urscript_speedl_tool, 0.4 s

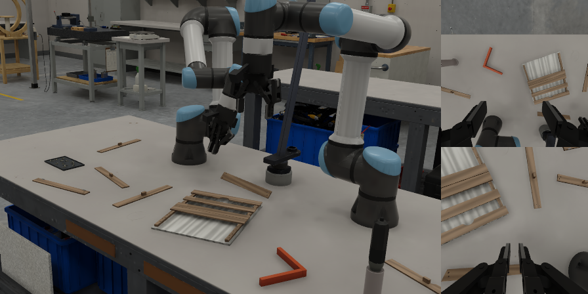R -7 534 1757, -31 95 -8, -66 -15 74, 14. L 97 300 1314, -1 100 -1, -75 0 66, 85. Camera 698, 1 29 96, 100 -3 0

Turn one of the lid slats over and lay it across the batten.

speedl(in_tool([-0.136, 0.080, -0.045, -0.12, 0.36, -1.24]), a=5) # right
rq_move(213) # right
speedl(in_tool([0.000, 0.000, 0.000, 0.00, 0.00, 0.00]), a=5) # left
rq_move(0) # left
